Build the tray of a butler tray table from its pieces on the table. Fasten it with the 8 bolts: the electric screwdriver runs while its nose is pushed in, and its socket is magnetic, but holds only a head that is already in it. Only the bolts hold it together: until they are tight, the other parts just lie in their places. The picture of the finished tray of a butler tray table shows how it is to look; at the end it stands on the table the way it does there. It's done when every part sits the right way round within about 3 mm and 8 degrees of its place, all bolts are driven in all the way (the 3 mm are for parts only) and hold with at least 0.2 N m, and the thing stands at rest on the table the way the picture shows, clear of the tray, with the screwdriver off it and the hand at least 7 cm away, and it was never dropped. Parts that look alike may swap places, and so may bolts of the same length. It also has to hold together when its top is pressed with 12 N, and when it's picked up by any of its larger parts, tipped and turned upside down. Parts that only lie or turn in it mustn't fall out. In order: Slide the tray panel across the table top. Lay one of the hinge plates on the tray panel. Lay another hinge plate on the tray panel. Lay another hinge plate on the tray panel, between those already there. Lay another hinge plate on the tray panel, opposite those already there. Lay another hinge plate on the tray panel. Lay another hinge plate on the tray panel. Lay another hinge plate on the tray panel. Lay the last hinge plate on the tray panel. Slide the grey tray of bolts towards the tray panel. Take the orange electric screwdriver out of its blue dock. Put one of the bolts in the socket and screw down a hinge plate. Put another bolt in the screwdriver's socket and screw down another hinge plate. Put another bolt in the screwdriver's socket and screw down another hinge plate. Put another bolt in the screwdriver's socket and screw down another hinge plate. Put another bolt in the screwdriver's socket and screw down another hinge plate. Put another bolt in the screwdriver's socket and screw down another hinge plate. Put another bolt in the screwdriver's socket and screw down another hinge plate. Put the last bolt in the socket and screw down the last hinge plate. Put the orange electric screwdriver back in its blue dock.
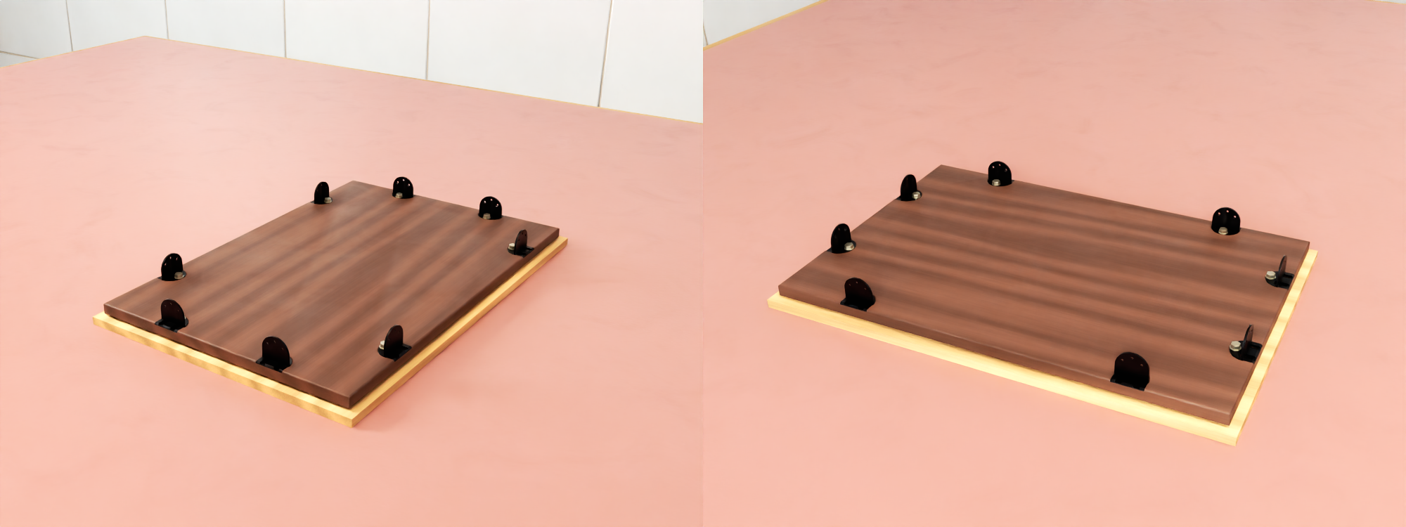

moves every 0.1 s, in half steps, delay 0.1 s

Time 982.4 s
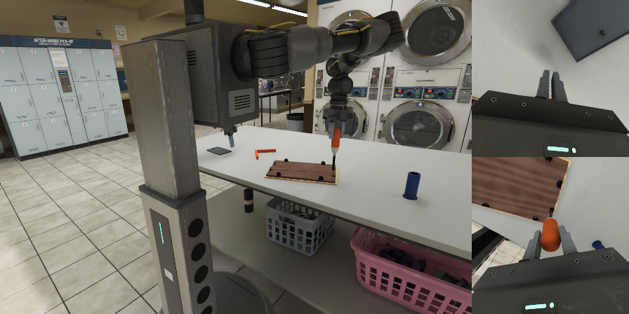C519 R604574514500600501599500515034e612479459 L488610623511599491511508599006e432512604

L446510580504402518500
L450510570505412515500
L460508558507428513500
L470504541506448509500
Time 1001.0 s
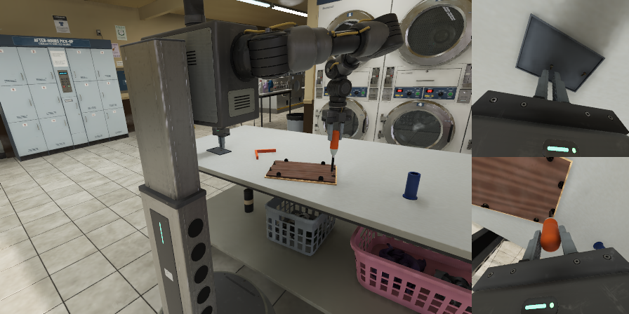C519 R604576515500600501599500515034e611481460 L472618644501600500420501559006e438521601

R502508498 L500510500
R500504500 L500508498
R498502500 L500506500
L500506500
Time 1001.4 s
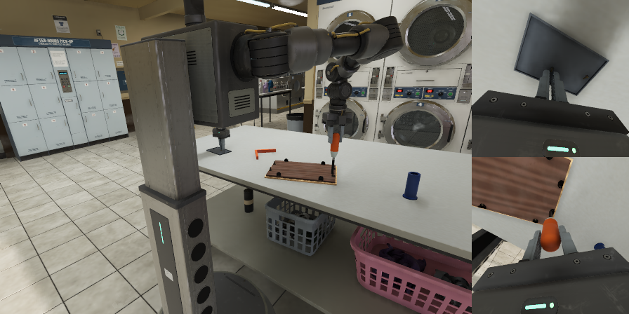C519 R604579515500600501599500515034e611483460 L472621644501600500419501559006e440523600

R498502500 L500504500
L500504498
R500502500
hold
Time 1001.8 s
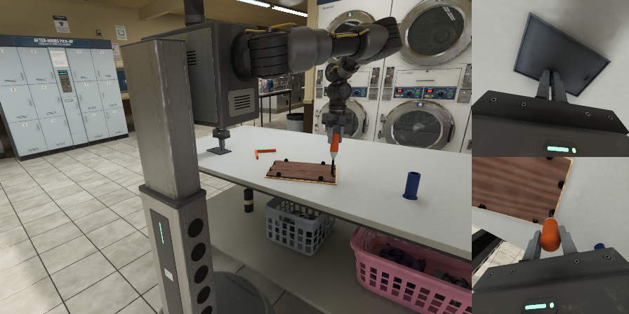C519 R604579515500600500599500515034e611483460 L472621644501600500419501559006e441523600

hold
hold
hold
hold
hold
L500500500
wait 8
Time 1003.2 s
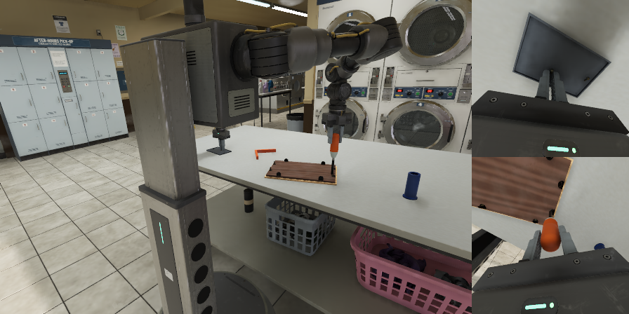C519 R604579515500600500599500515034e611483460 L472622644501600500419501559006e441523600

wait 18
R502498500
R502494500
hold
R502494498
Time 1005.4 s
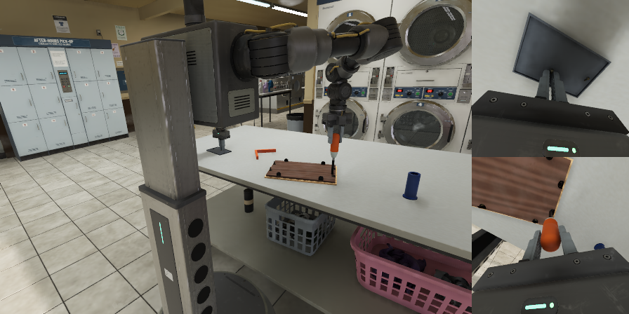C519 R604579515500600501599500515034e611483460 L472622644501600500419501559006e440523600

R500496498
R500498498
R498502500
R498504500
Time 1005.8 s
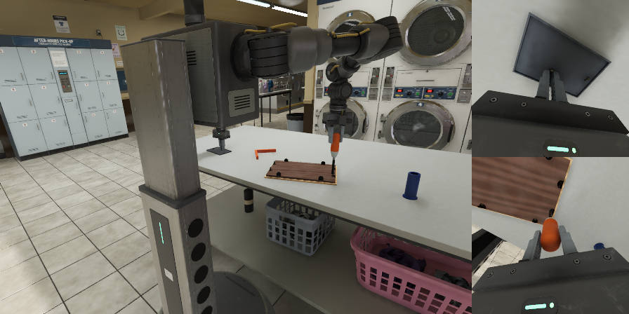C519 R604579514500600501599500515034e611483460 L472622644501600500419501559006e441523600

hold
R500500498
R500500498
hold
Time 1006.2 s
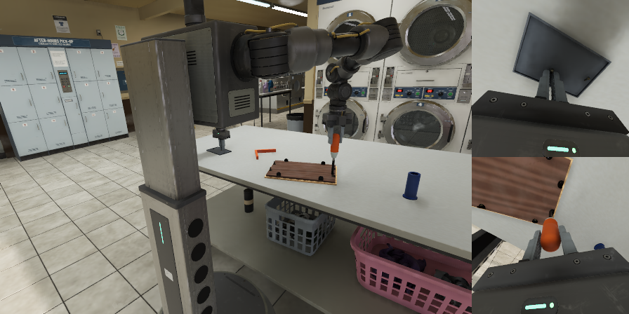C519 R604580515500600501599500515034e611483460 L472622644501600500419501559006e441523600

hold
hold
hold
hold
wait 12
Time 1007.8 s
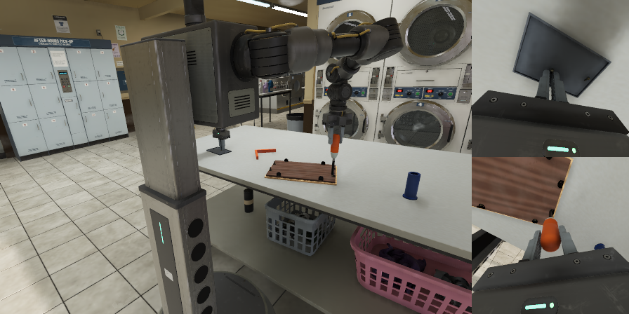C519 R604580514500600501599500515034e612483460 L472622644501600500419501559006e441523600

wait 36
L498500500500500500494
hold
hold
hold
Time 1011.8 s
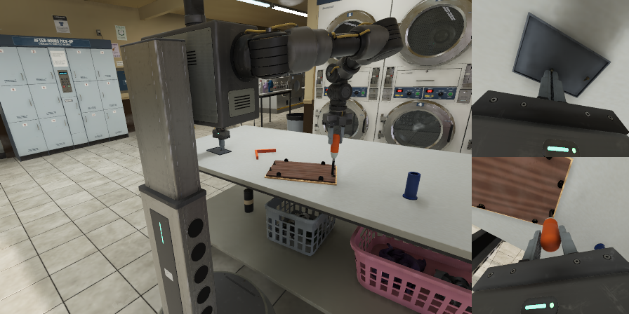C519 R604580514500600501599500515034e612483460 L471622644501600500419501559002e441523600

hold
R498502500
R498506502 L500498498
R498508502 L500492500
R500510502 L500482500
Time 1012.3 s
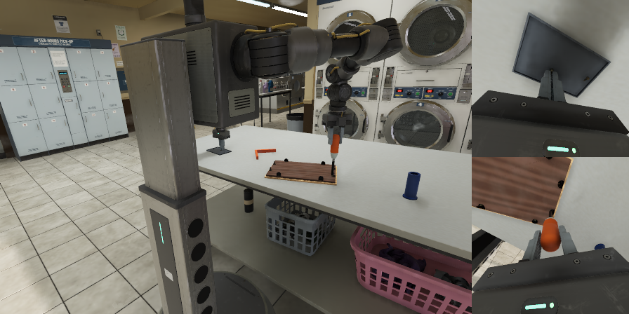C519 R604580515500600500599500515034e611484460 L472622644501600500419501559002e440523600

R500510500 L505466497500504500500e477472515
R500512500 L510456492500510498500
R500510498 L520456477497526497500
R502510500 L532462460495546495500
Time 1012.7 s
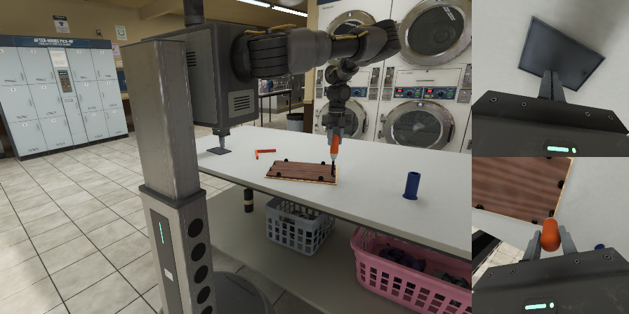C519 R604581515501600500599499515034e611485461 L472616643501600500421501562002e436519602

R500510500 L547476443494570491500
R500510500 L556490428495584489500
L566498418495592485500
L571500413496596482500
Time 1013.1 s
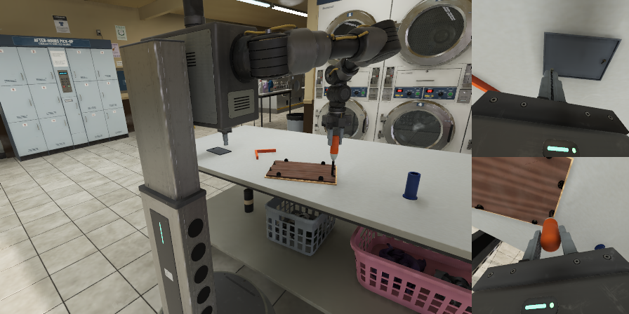C519 R604581515501600500599499515034e611485461 L480610632506600496455506589002e432515604

L569502413500598480500e512492499
L566504412502598479500
L567506414503598477500
L567512415505596476500
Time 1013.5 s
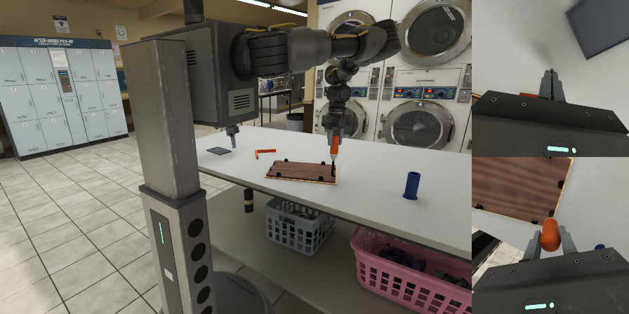C519 R604582515501600500599499515034e611484461 L494610615513598489522508597002e434513604

L570506417507596474500
L571500415508596474500
L569498413512594471500e536496496
L566498412513594468500
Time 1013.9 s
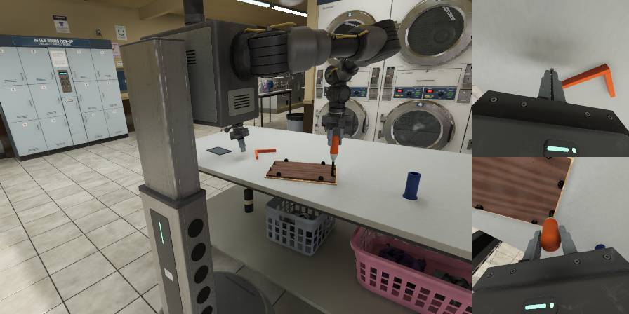C519 R604582515501600500599499515034e611484461 L508612597520596482579495561002e441515602

L565498416515594468500
L567498422515592466500
L569502421517592466500
L572504417520592463500e558502483
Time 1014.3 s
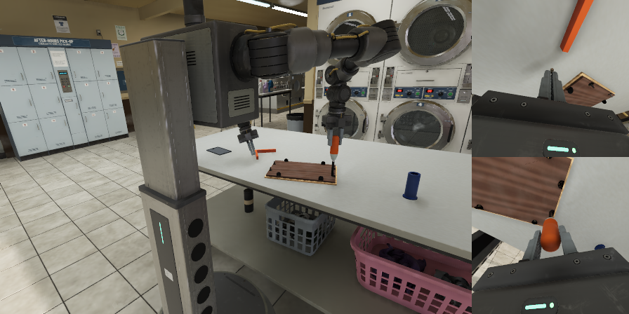C519 R604582515501600500599499515034e611485461 L521611580528593476596471500002e449514601

L572500417522588460500
L568498417524588460500
L567498415525588458500
L565500414527586455500
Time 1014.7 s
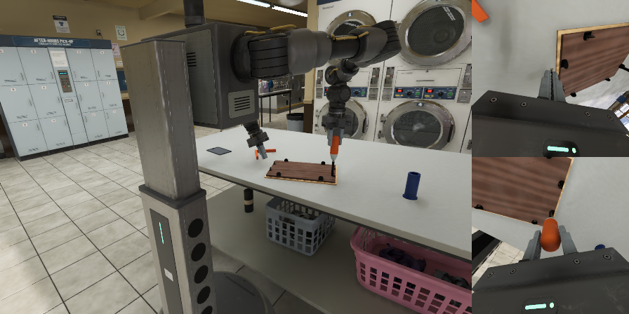C519 R604582515500600500599500515034e611485461 L535612563535589469566454440002e461515597

L565500414529586455500e561502468
L567500414531584454500
L569500413532582452500
L567502415532578452500
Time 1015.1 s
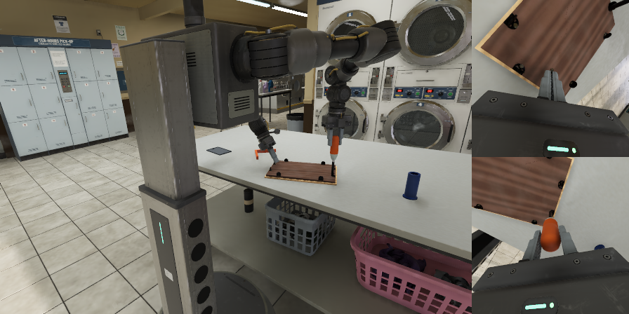C519 R604582515501600500599499516034e611485461 L548612546541583464504458409002e473516590

L563504423532572452500
L555508433529564457500e543522456
L540514450523548466500
L527520465517532476500
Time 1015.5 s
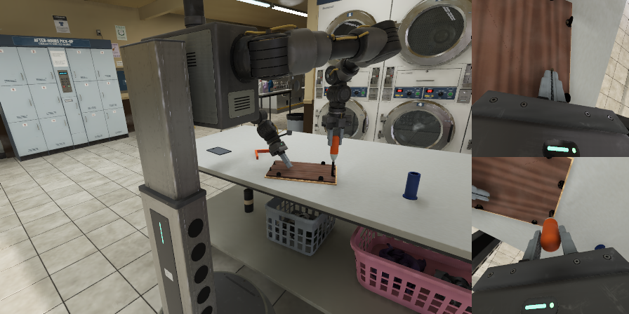C519 R604582515500600500599500515034e611485461 L561613530548577458448487416002e485518581

L514524480510518488500
L507522492e499528488
L502516500
L498510500
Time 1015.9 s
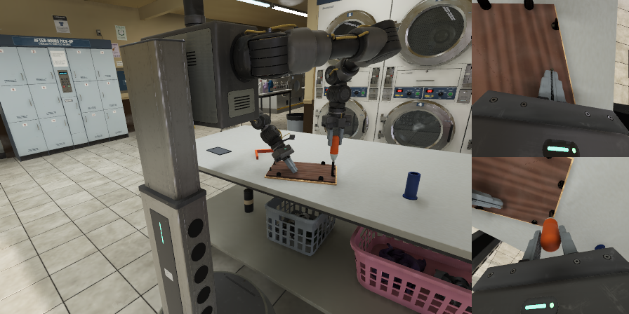C519 R604582515500600500599500515034e611485461 L565617525549576457434500425002e488523576

Le494512501
hold
hold
hold
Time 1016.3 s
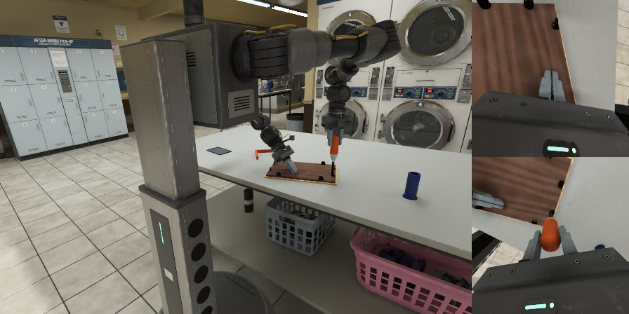C519 R604582515501600500599499515034e611485461 L565617525550575457434500424002e486525576

hold
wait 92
R500506500
R500498500
R500486500
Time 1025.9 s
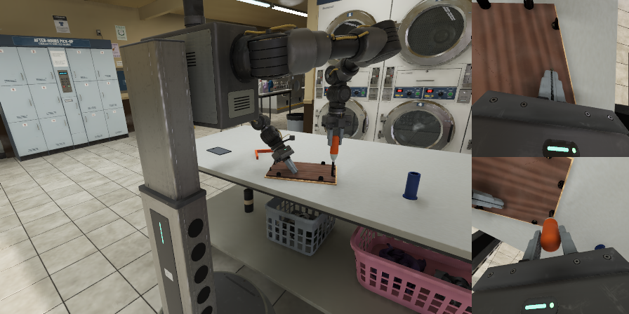C519 R604582515501600500599499515034e611485461 L565617525550575457434500424002e486525576

R502468500
R500448502500502502500
R494438501503508503500e501460485
R484440500506516509500
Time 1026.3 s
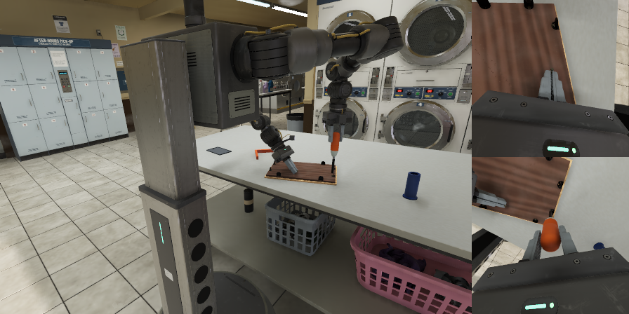C519 R604576515500600501599500515034e611482459 L565617525550575456434500425002e486525577

R471452496509528514500
R461466490511540522500
R451478490512550528500
R447486491514558534500
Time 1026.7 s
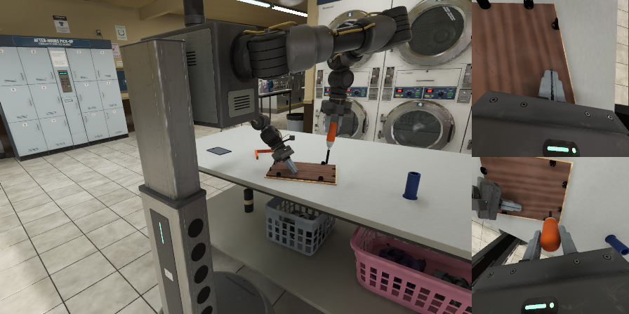C519 R599566514491599507600509497034e613478452 L565617525550575456434500425002e486525576

R443492490512560536500
R442494488509558541500 L498506500
R438498489508556543500e511538430 L496498501
R439502491504554544500 L493486504e496486511
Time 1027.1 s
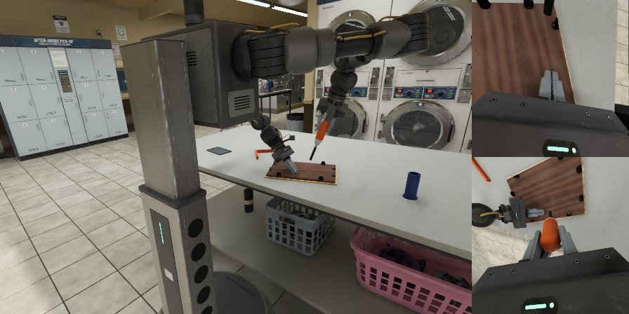C519 R587564512474594523586534461034e617485437 L565617525550575457434500425002e486525576

R439508495502546538500e503540450 L481466508
R444514498499536533500 L466456514500500500500
R457514508501524524500 L458450522
R467522507500516516500 L449464521
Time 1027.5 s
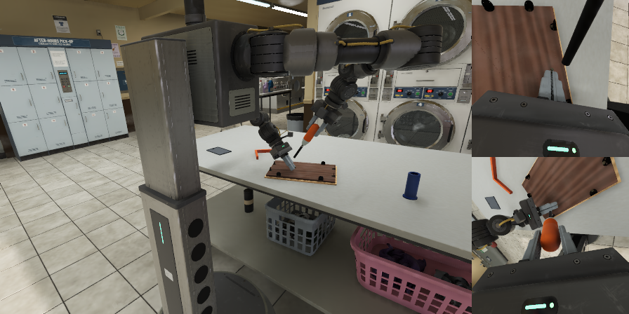C519 R576565511459584536557554438034e618492427 L562611526550576457435500424002e483520580

R481520508 L459474519
R489512505 L472486510
R496506501 L487494505
hold
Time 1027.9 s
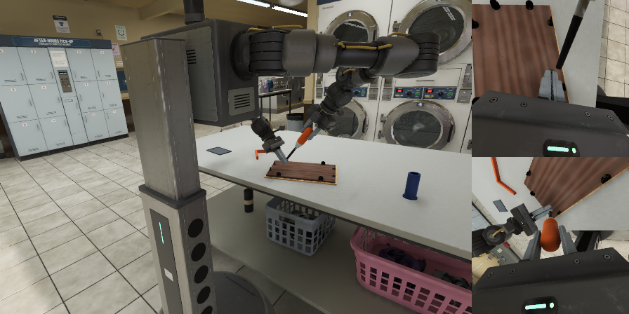C519 R571569512456581538548557434034e618497428 L554606530550575457435500424002e477515587

hold
hold
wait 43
R500500502
R501502504
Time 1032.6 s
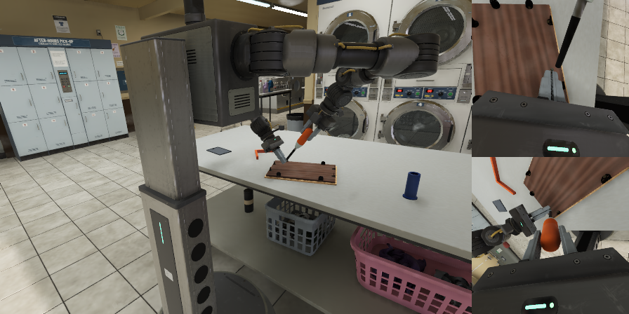C519 R571570512456581538548557434034e618497428 L553606530549575457434500424002e477515588

R502506508
R504506507
R501506506
R501502504 L498498500
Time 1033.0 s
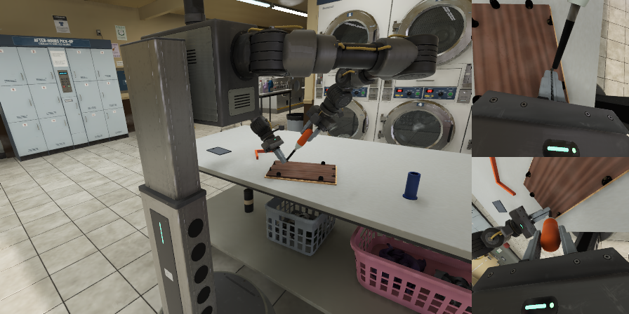C519 R571571514456581538548557434034e618498429 L553606530549575457434500424002e477515588

R498500502
hold
hold
R500498500
